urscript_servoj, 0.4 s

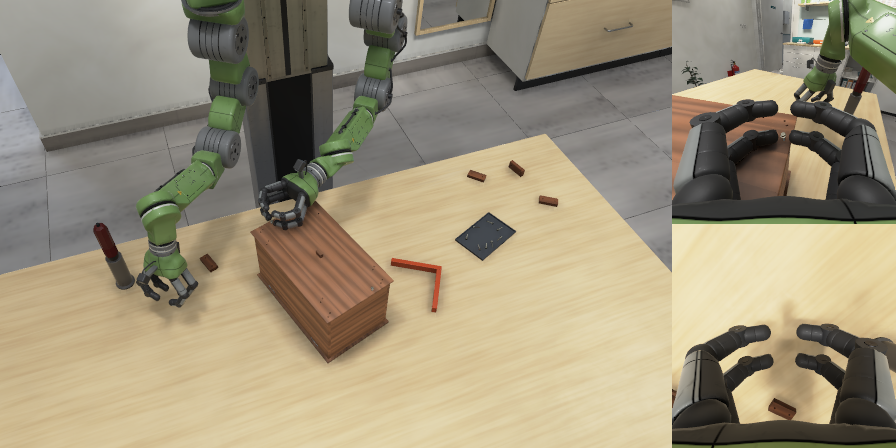R joints 35 -14 59 67 139 119 -126, 460 -469 828, 20 -15 -97, -64 -77 -1, 25, tips 18 -20 131, 18 20 130, -18 20 131, -18 -20 130. L joints -40 -41 58 84 57 -30 50, 418 -199 967, 50 -86 -11, -86 -50 0, 11, tips 18 13 130, 18 -14 130, -18 -14 130, -18 14 130. Torso joints 666. Base. Camera 1302 -356 1988, -61 22 -76, 34 94 0
servoj([0.6117, -0.2483, 1.0290, 1.1622, 2.4222, 2.0720, -2.1957]) # right
rq_move(205) # right
set_thumb([0.018, -0.020, 0.131]) # right
set_index([0.018, 0.020, 0.130]) # right
set_middle([-0.018, 0.020, 0.131]) # right
set_ring([-0.018, -0.020, 0.130]) # right
servoj([-0.7049, -0.7193, 1.0064, 1.4736, 0.9869, -0.5227, 0.8657]) # left
rq_move(232) # left
set_thumb([0.018, 0.013, 0.130]) # left
set_index([0.018, -0.014, 0.130]) # left
set_middle([-0.018, -0.014, 0.130]) # left
set_ring([-0.018, 0.014, 0.130]) # left
set_torso([0.666])
set_base([0.000, 0.000, 0.0000])

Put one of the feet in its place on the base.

rq_move(206) # right
set_index([0.018, 0.020, 0.131]) # right
set_ring([-0.018, -0.020, 0.131]) # right
servoj([-0.7086, -0.7272, 1.0186, 1.4746, 0.9729, -0.5237, 0.8808]) # left
rq_move(231) # left
set_base([0.000, 0.000, 0.0002])
